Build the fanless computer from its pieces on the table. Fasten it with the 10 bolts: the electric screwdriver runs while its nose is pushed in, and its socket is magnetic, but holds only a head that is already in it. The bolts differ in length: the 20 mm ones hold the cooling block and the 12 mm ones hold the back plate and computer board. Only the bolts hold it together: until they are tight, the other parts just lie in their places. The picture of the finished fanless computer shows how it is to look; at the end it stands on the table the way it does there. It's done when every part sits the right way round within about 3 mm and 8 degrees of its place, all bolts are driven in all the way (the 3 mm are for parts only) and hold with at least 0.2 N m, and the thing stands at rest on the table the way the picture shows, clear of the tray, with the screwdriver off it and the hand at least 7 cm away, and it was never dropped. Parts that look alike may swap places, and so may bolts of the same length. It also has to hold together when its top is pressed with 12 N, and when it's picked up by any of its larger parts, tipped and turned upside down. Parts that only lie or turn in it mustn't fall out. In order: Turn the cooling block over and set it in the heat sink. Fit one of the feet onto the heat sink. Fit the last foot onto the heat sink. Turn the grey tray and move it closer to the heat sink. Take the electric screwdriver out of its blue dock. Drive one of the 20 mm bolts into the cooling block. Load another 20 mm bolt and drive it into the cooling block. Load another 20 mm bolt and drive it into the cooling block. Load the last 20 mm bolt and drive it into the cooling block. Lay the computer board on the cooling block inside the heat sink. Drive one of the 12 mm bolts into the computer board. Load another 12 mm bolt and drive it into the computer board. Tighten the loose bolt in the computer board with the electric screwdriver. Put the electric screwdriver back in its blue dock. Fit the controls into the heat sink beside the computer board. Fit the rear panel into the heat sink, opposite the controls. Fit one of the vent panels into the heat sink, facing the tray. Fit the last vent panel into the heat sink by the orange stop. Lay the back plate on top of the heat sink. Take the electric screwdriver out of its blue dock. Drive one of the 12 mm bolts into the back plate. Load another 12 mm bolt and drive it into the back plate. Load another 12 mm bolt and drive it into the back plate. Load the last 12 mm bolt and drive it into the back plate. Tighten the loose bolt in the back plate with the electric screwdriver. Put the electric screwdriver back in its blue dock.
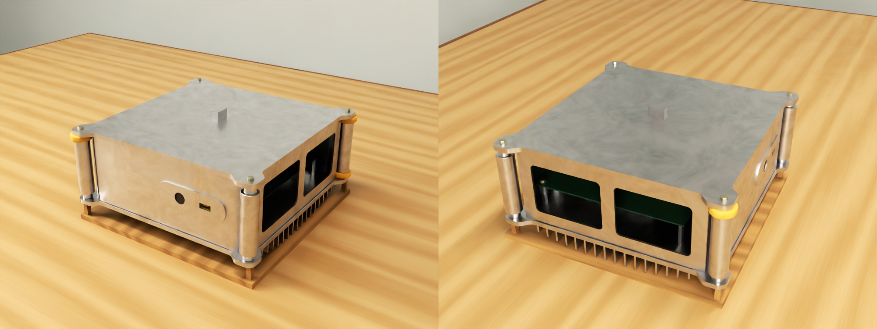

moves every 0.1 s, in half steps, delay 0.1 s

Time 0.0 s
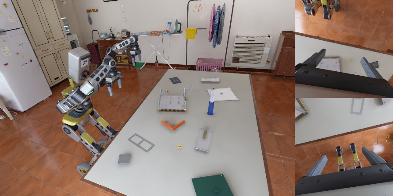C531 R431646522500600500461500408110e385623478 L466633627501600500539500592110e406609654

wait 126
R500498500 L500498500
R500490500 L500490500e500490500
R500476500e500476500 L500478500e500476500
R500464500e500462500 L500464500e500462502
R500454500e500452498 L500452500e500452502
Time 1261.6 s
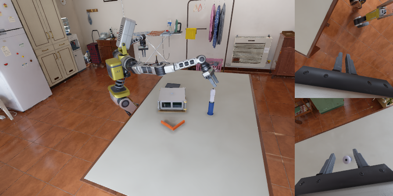C531 R614652528549582470448499414056e516620548 L478654736499600500400499502011e420625769

hold
hold
hold
hold
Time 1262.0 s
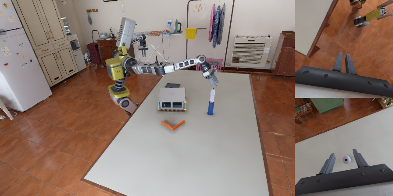C531 R614652528549582470448499414056e516620548 L478654736499600500400499502011e420625769

hold
hold
hold
hold
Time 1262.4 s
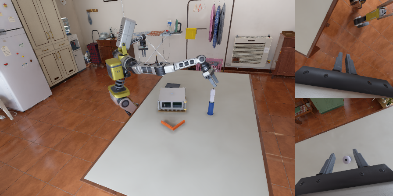C531 R614652528549582470448499414056e516620548 L478654736499600500400499502011e420625769

done
